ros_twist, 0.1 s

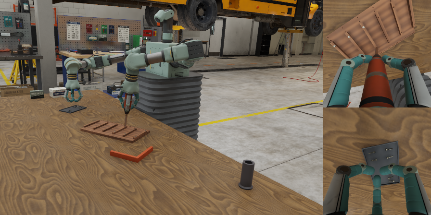R 581 -226 45, 0 -1 -100, 20 98 -1, 14, tips 0 -15 133, 13 8 133, -13 7 132. L 468 312 129, 2 -22 -98, 50 -84 20, 25, tips 0 21 145, 18 -10 145, -18 -10 145. Base. Camera 1074 1505 502, -54 -80 -27, -83 55 4

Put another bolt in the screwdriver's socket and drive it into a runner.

right_twist: {linear: {x: 0.000, y: 0.000, z: 0.000}, angular: {x: 0.00, y: 0.00, z: 0.00}}
right_gripper: {position: 0.014}
right_thumb: {thumb_x: 0.000, thumb_y: 0.000, thumb_z: 0.000}
right_index: {index_x: 0.000, index_y: 0.000, index_z: 0.000}
right_middle: {middle_x: 0.000, middle_y: 0.000, middle_z: 0.000}
left_twist: {linear: {x: -0.001, y: 0.028, z: -0.005}, angular: {x: -0.28, y: -0.04, z: 0.02}}
left_gripper: {position: 0.011}
left_thumb: {thumb_x: 0.000, thumb_y: 0.000, thumb_z: 0.000}
left_index: {index_x: 0.000, index_y: 0.000, index_z: 0.000}
left_middle: {middle_x: 0.000, middle_y: 0.000, middle_z: 0.000}
cmd_vel: {linear: {x: 0.000, y: 0.000}, angular: {z: 0.00}}
